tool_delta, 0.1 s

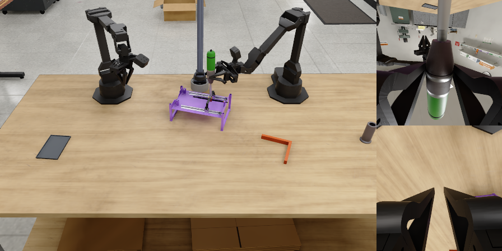R -275 718 1185, -4 100 -5, 41 6 91, 15. L 87 721 1251, -90 -9 -42, 42 0 -91, 36. Camera 956, -1 63 78, 100 1 0

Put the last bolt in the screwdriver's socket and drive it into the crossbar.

R500501499499500500499 L500500500500500500490
